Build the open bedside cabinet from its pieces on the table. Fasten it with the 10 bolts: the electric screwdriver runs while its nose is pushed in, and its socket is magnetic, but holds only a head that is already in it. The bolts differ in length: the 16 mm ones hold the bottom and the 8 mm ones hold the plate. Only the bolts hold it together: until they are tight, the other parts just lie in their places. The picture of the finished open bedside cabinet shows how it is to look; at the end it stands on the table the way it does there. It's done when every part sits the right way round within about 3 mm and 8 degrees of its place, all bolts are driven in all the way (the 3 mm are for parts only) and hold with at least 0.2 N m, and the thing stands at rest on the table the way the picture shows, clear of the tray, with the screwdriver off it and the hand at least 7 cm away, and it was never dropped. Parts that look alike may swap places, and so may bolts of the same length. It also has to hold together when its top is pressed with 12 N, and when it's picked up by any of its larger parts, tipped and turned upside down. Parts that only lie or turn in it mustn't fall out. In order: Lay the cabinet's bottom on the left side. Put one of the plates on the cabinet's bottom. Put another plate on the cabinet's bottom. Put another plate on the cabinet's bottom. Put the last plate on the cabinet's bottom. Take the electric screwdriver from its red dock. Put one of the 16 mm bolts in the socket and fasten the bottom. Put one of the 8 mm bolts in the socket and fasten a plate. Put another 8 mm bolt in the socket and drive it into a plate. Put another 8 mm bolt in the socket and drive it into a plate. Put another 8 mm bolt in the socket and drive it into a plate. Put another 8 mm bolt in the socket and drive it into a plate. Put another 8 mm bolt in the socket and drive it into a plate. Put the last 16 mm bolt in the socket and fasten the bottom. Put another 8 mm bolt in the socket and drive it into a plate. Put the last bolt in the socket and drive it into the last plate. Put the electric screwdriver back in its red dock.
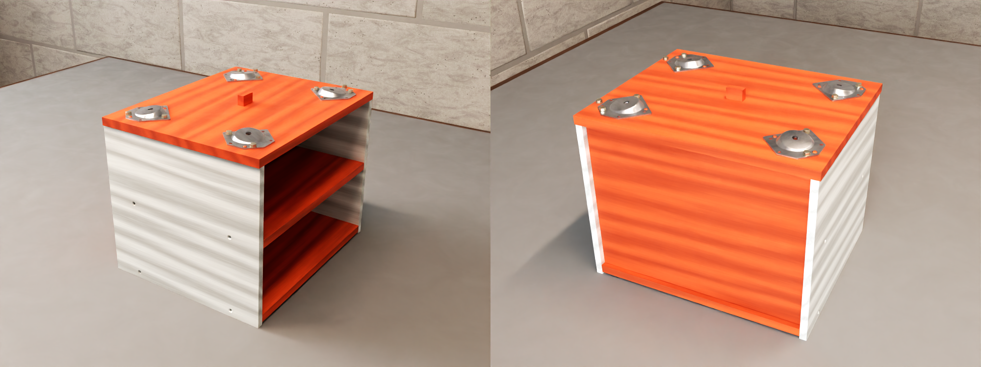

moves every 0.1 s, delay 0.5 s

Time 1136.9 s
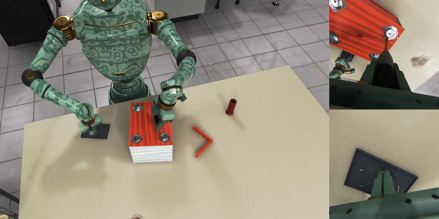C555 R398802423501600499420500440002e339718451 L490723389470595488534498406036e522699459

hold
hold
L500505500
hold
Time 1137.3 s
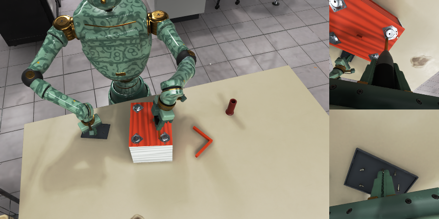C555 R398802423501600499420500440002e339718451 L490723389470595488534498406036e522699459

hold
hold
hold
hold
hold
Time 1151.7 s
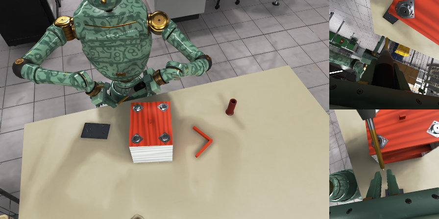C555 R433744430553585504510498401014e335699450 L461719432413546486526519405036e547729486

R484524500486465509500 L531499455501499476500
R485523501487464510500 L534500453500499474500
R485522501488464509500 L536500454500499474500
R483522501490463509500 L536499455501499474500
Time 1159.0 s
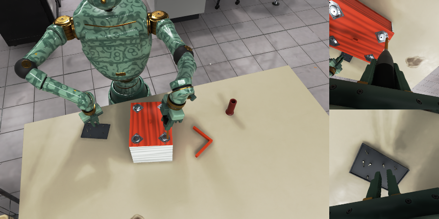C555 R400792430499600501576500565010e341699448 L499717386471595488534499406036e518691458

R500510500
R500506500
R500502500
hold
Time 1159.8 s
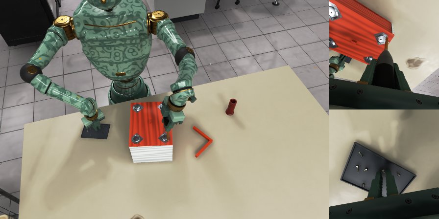C555 R401802429499600501577500563010e344706447 L500720386471595488534499406036e520693458

hold
hold
hold
hold
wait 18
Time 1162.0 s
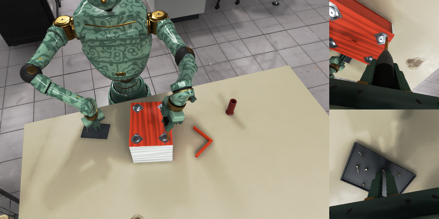C555 R401802429499600501577500563010e344706447 L500720386471595488534499406036e520693458

hold
L500499501
L500500501
hold
L500500500
L500500500
L499500500
L499500500
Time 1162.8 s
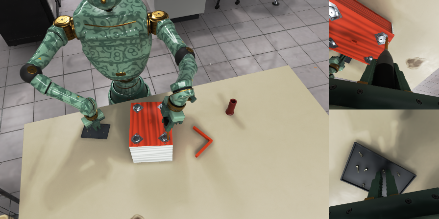C555 R401802429499600501577500563010e344706447 L500720386471595488534499406036e520694458

L499500501
L499500502
hold
L500500502
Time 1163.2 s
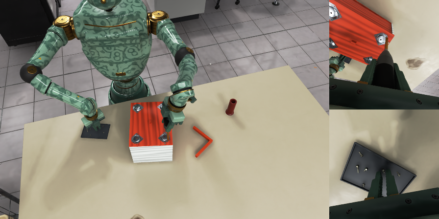C555 R401802429499600501577500563010e344706447 L500721386471595489534499406036e520694458

L501500501
L502500501
L501500500
L500500499
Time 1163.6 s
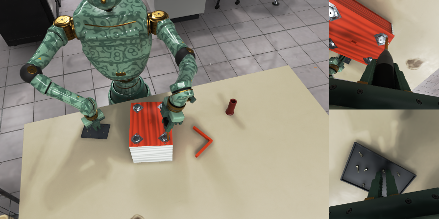C555 R401802429499600501577500563010e344706447 L499721386472595488534498406036e521694458

L499500498
L498500499
hold
L500499501
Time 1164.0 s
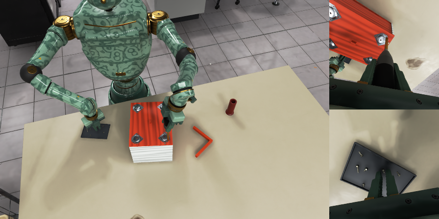C555 R401802429499600501577500563010e344706447 L500721386471595488534499406036e521695458

hold
L500499501
hold
hold
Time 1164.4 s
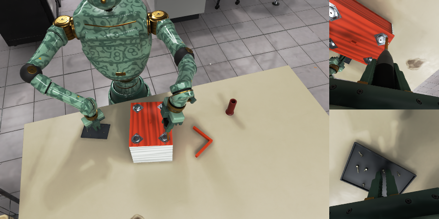C555 R401802429499600501577500563010e344706447 L499721386472595489534499406036e519694458

Le496507498
hold
L499500500
L500502501
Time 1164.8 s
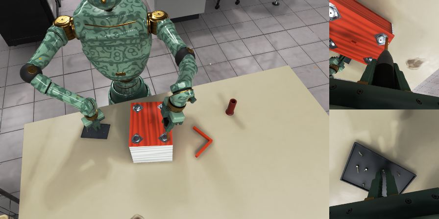C555 R401802429499600501577500563010e344706447 L500721386471595488534499406036e520694458

L500503501
L500504500
L500504500
L500504500
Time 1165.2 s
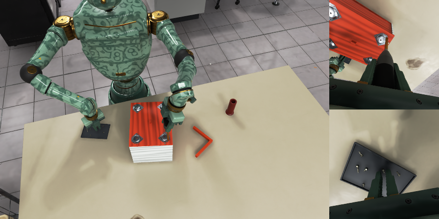C555 R401802429499600501577500563010e344706447 L500721386471595488534499406036e519696458

hold
hold
hold
hold
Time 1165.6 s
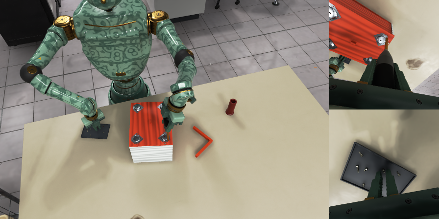C555 R401802429499600501577500563010e344706447 L500722386471595488534499406036e519696458

hold
L500504500
hold
L500504500
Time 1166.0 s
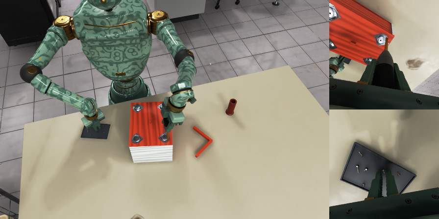C555 R401802429499600501577500563010e344706447 L500722386471595488534499406036e519697458

L500504500
L500505500
hold
hold
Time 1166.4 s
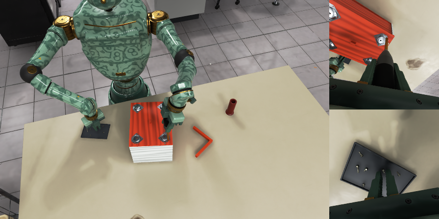C555 R401802429499600501577500563010e344706447 L500722386471595488534498406036e519697458

L500504500
R500500500500501500497
L500505500
R500500500500500500497
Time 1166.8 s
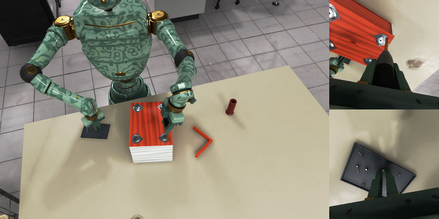C555 R401802429499600501577500563010e344706447 L500723386471595488534498406036e520697458

hold
hold
hold
hold
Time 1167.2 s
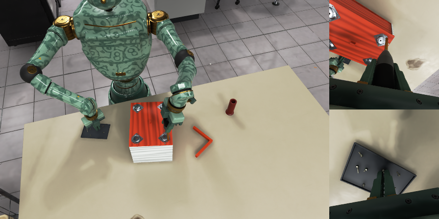C555 R401802429499600501578500563004e344706447 L500723386472595488534498406036e520697458

R500500500500500500505 L500505500
hold
hold
hold
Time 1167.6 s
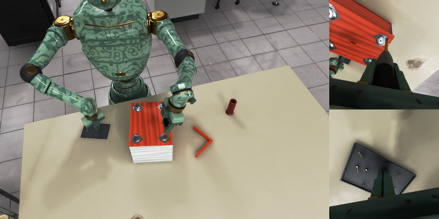C555 R401802429499600501578500563002e344706447 L500723386471595488534498406036e520697458

hold
hold
hold
L499505500
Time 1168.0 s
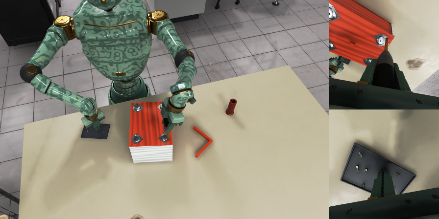C555 R401802429499600501578500563002e344706447 L500723386471595488534498406036e520698458

hold
hold
hold
hold
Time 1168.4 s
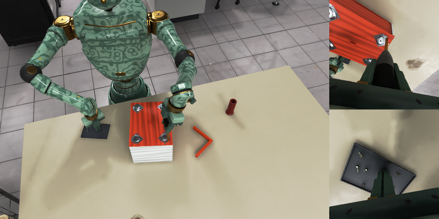C555 R401802429499600501578500563002e344706447 L500723386471595488534498406036e520698458

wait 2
R500500500500500500490
R500493500 L500499500
R501484499 L500490501
R505476498501508498500 L498481505500500502500
R510470498501518495500 L494473511499500503500
R514469500502527493500 L488476521499500508500
